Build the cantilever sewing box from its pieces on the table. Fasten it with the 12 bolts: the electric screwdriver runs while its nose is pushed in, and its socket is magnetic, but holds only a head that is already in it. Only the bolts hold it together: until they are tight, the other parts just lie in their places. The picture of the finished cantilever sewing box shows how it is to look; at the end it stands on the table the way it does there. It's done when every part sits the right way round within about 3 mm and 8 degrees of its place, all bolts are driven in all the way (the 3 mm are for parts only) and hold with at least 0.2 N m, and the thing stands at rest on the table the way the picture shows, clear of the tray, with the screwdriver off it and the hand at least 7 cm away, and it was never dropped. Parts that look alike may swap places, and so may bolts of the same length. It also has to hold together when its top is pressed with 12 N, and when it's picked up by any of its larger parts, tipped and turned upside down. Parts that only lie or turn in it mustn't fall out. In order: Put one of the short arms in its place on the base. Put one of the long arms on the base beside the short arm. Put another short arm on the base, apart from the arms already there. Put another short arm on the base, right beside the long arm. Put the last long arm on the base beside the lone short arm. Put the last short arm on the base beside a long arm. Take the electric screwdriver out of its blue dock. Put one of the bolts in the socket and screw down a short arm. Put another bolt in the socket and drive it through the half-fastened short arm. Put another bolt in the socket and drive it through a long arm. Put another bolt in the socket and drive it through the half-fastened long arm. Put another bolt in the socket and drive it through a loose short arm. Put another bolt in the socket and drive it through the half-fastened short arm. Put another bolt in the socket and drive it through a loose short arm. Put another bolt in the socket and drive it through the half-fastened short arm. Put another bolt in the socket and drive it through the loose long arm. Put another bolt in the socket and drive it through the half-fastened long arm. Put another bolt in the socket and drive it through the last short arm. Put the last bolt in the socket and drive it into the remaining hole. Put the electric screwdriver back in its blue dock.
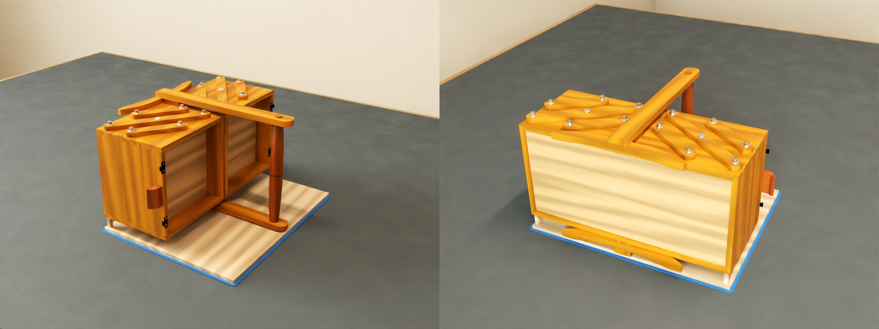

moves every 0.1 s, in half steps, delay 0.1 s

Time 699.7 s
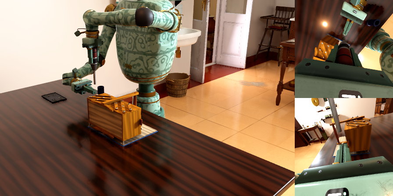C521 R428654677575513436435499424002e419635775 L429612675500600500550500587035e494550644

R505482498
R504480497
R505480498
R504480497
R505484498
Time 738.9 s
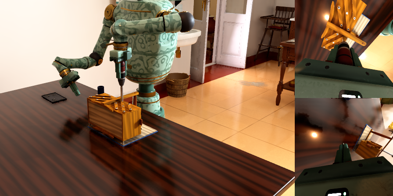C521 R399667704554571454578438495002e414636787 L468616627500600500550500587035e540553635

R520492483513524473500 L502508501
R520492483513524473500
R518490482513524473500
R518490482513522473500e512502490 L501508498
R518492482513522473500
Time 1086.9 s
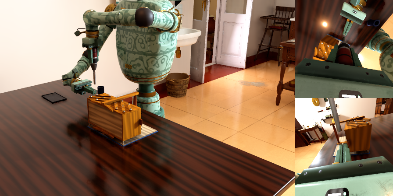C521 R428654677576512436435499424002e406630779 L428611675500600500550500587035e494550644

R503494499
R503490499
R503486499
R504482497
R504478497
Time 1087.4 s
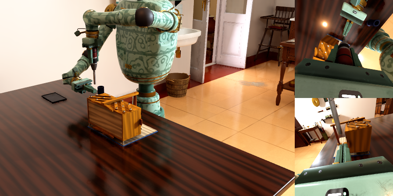C521 R428652677576512436435499424002e406630779 L428611675500600500550500587035e494550644

R504480497
R504482497
R503486499
R502488501
R502490501
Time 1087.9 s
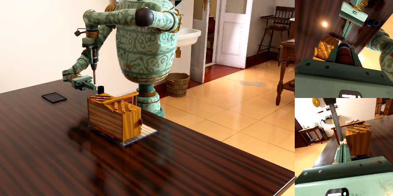C521 R429648676576512436435499424002e404629780 L428611675500600500550500587035e494550644

R502492501
R502492501
R501492503
R499492502
R500494500
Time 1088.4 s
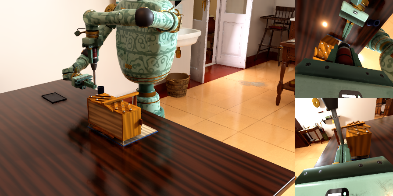C521 R429646676576512436435499424002e404629780 L428611675500600500550500587035e494550644

R500492500
R502490501
R502490501
R502488501
R500488500
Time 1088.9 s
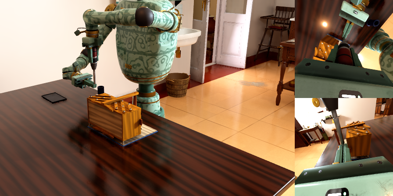C521 R429645676576513436435499424002e403629781 L428611675500600500550500587035e494549644

R500488500
hold
R502490501
hold
R502496501
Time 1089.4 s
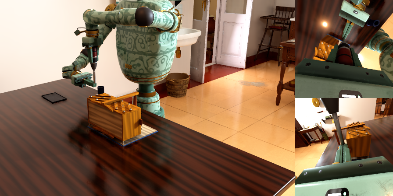C521 R429643676576513436435499424001e402628781 L428610675500600500550500587035e494549644

R502498501
R502500501
R502502501
R502502501
R500502500
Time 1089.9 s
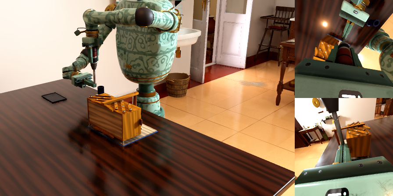C521 R429644676576513436435499424001e403629781 L428611675500600500550500587035e494549644

hold
R502500501500500500500
hold
hold
hold
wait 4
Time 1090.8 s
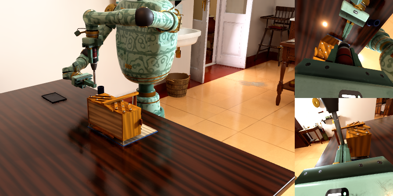C521 R429645676576513436435499424001e403629780 L428611675500600500550500587035e494550644

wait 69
R500500500500500500515
hold
hold
hold
R501500503
R498500504 L502492501
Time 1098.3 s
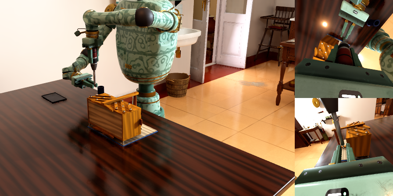C521 R429645676576512436435499424016e403629780 L428611675500600500550500587035e494550644

R495502506 L502488501
R490504511 L500482500
R483508516501500503500 L503480495
R474512525501498512500 L506478483
R465516534503494521500 L509478469
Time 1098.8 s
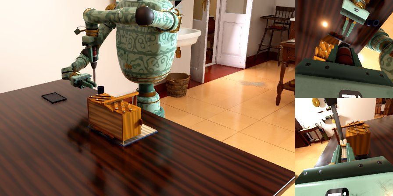C521 R427646678576513436435499424016e402629782 L429609674500600500550500587035e495548644

R458520544505492531500 L516482450
R450524551507490541500 L521486435
R443528557507486548500 L524490420
R440528558508484553503 L523494418
R440528559510482552500 L521498430
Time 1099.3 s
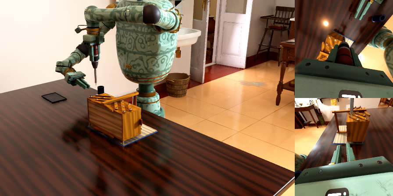C521 R415651689572539443444484419016e392623790 L433605660500600501550500587035e503546641

R437526560510478552495 L515500447
R436526562513476551500 L510502467
R438526563514474549500 L504506482
R437526565515472547500 L502506492
R435524564517470546500 L501504498
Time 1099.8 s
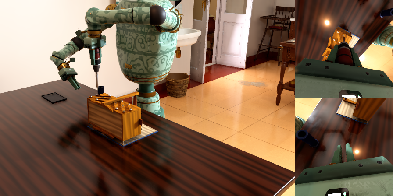C521 R398658705556573461472472408014e383613796 L436606648500600500550500587035e508547639

R435522564517470546500 L502502501
R435522564519468543500e488480507 L502500501
R432522565522468542503
R432520562523466540500
R433520563524466538495
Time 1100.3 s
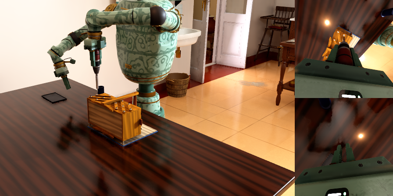C521 R381664721529595486508483402017e378606799 L436608647500600500550500587035e508548639

R432518565526464537500
R432518565529464536500
R433516563531466533500
R433516563533466532500
R434514561535466528500
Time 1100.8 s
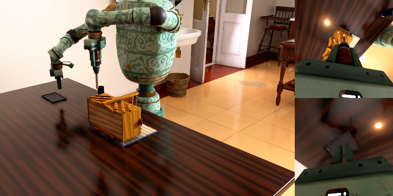C521 R362669739494598516541517411012e376602800 L436608647500600500550500587035e508548639

R434514561538466527503
R440516558536470527500
R451518550531474522497
R461518539525480517500
R475516523515486510500
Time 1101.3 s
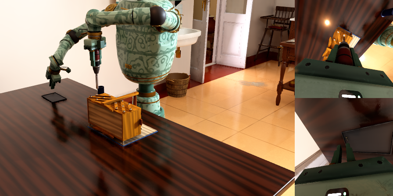C521 R347673752467587538554550432010e376603799 L436608647500600500550500587035e508548639

R487514514508492506500
R495512506
R501508503
R502504501
hold
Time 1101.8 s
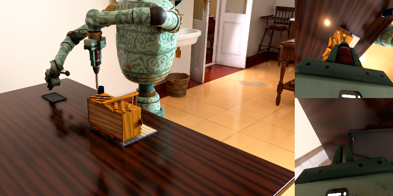C521 R344676755460582542556558440010e377605798 L436608647500600500550500587035e508548639

hold
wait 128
L501498503
R502502501 L499502502
R501508503 L498506504
R501512503 L496508503
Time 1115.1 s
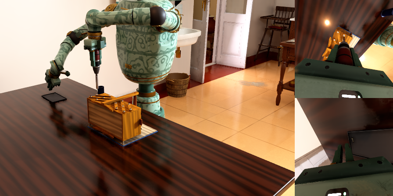C521 R344677755460582542556558440010e377605798 L436608647500600500550500587035e508548639

R499514502 L498508504
R500516500 L499508502
R502514501 L501506503
R502512501 L502504501
R500510500 L502502501
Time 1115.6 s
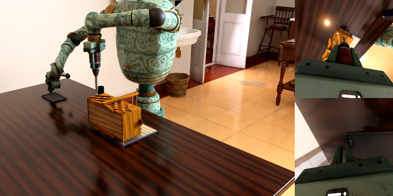C521 R344681755461582542556558440010e378606797 L435611648500600500550500587035e507549638

R500508500 L502502501
R502506501 L502502501
R503504499500502500500 L501502503
R504502497 L499502502
R504500495500500500500 L500502500
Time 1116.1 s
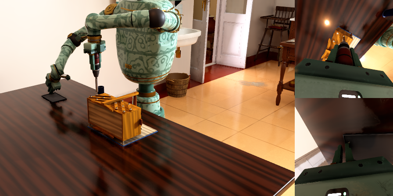C521 R344683755461582542555558440010e379608796 L435612648500600500550500587035e507550638

R505500494 L500502500
R507500495
R506496496 L502500501
R504492495498500499500 L502498501
R504490497495500496500
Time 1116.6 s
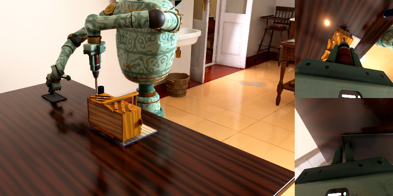C521 R345683754461582542555558440010e379608795 L435613648500600500550500587035e507551638

R503488499493500492500
R503490499486500487500
R504492497480500481500
R505494498476498477500
R506494496472498475500
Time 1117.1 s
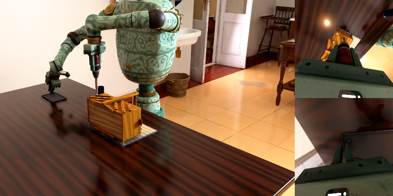C521 R346681753469589534560546435010e378605800 L435613648500600500550500587035e507551638

R506496496470498474500
R506496496470500474500
R504494495474500476500
R504494495477498478500
R504494497482498482500
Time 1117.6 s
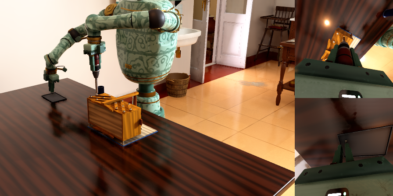C521 R347679752491599509568512428010e377602811 L435613648500600500550500587035e507551638

R503496499486500488500
R503498499492500494500
R502498501
hold
hold
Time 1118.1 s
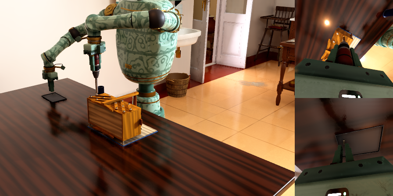C521 R347679752499600500569501428010e377601813 L435613648500600500550500587035e507551638

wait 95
R502500501500502500500 L501498503
R502504501500506500500 L501500503
R500508500500512500500 L500502500
R500512500500516500500
R500514500500516500500
R500516500500516500500 L502498501
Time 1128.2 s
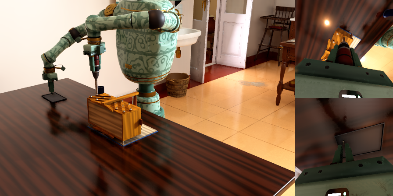C521 R347681752499600500564501423010e377602813 L435614647500600500550500587035e507551638

R500514500500514500500
R500512500500510500500 L504498502
R500510500
R500508500 L501498503
R502506501 L499498502
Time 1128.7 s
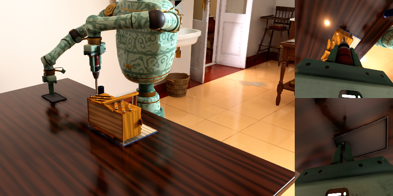C521 R347684752499600501555501417010e378604811 L435614648500600500550500587035e507551638

R502504501
L500498500
R499502502
L502500501
R499502502500502500490 L502504501
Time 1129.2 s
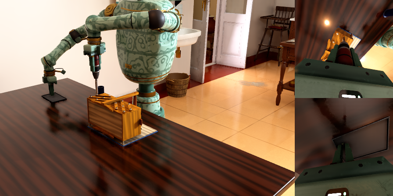C521 R347685752499600500556501417010e378604811 L435614648500600500550500587035e507551638

L500508500
L500510500
L500510500
hold
L500508500
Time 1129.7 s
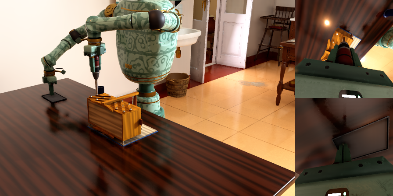C521 R347685752499600500555500416002e378604811 L435615648500600500550500587035e507552638

hold
hold
hold
R499498502
R502494501500500500500 L500508500
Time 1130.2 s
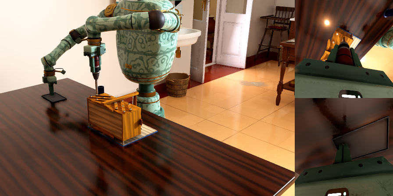C521 R347685752499600500555500416002e378604811 L435615648500600500550500587035e507552638

R504486495498502499500
R512480490495504496500
R525476477492510489500
R541474462491518482500
R559474444486526475500
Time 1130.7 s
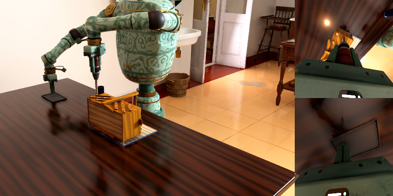C521 R351681749504600496550494414002e378603812 L435616648500600500550500587035e507552638

R571476432482530469500
R580476428480534463500
R582474424481534462500 L500508500
R583474423483534458500
R585472422484534456500
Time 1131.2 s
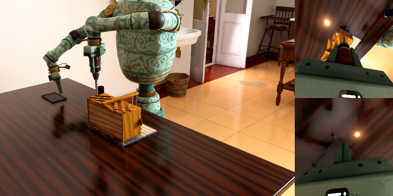C521 R372674729532591474514468406002e379606808 L435616648500600500550500587035e507552638

R582472424486532455500
R583470423489530454500
R580472423490528453500
R580472423493526452500 L501508498
R582470424493526450500
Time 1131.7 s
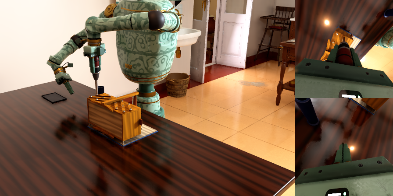C521 R391668711554572456478462410002e382611803 L435616648500600500550500587035e507552638

R581468426493524450500
R581466426496522449500 L500508500
R581466426497518447500
R579466425497516447500
R575468430499514448500
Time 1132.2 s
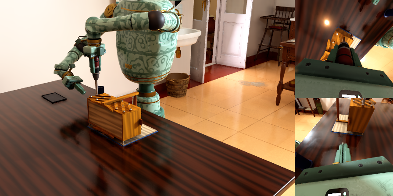C521 R412660692571541442447477419002e389620792 L435616648500600500550500587035e507552638

R568472438499510453500
R558478446500508460500
R539482461501506471500
R526488475500504482500 L500508500
R512494488500502491500
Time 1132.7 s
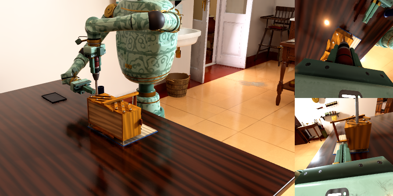C521 R427654678576514436436498423002e400627780 L435616648500600500550500587035e507552638

hold
R500500500
hold
hold
L500508500
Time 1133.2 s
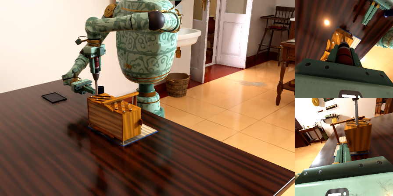C521 R428654677576512436435500424002e401627779 L435617648500600500550500587035e507552638

hold
hold
hold
L502508501
hold
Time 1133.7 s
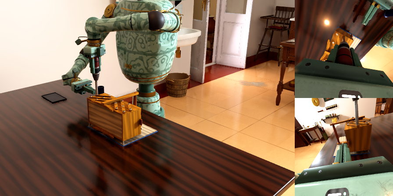C521 R428654677576513436435500424002e401627779 L435617648500600500550500587035e507553638

hold
L501506498
L500502500
L502498501
L502498501
hold
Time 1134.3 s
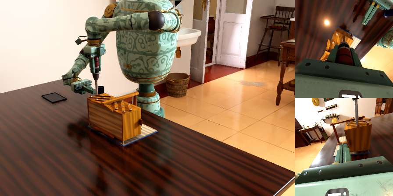C521 R428654677576513436435500424002e401627779 L435616648500600500550500587035e507552638

L500506500
L500510500
L500510500
L500510500
hold
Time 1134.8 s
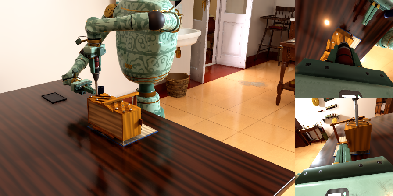C521 R428654677576513436435500424002e401627779 L435617648500600500549500587035e507553638

hold
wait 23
L502506501
L502504501
L500498500
L500492500
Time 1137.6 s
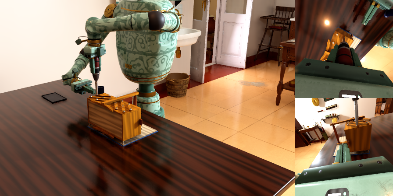C521 R428654677576513436435500424002e401627779 L435617648500600500550500587035e507552638

L500486500
L499478506
L497468514
L494474535
L489482555
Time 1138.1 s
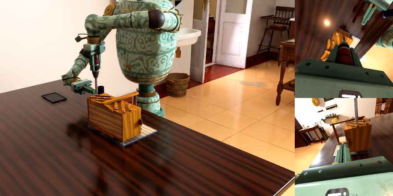C521 R428654677576513436435500424002e401627779 L435613649500600500550500587035e507550638

L484490574
L481494584
L481498584
L484500574
R502500501 L489500555
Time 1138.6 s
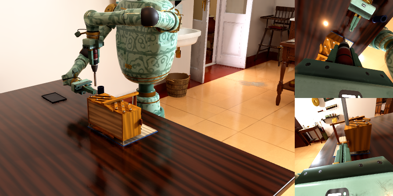C521 R428654677576513436435500424002e401627779 L430611667500600500550500587035e499549642

L494500535
L498498517
L499498506
hold
hold
